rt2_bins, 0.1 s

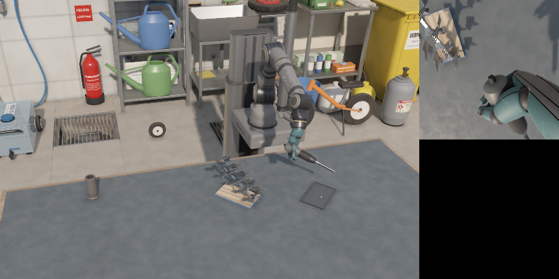R 583 -99 932, 86 -36 -37, -36 9 -93, 0, tips 13 32 103, 18 46 104, 4 40 103. Base. Camera 1820 -800 1843, -82 25 -52, 28 96 1

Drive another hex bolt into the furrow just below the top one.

0 128 127 139 130 128 124 255 128 128 128 128 128 128 128 128 128 128 128 128
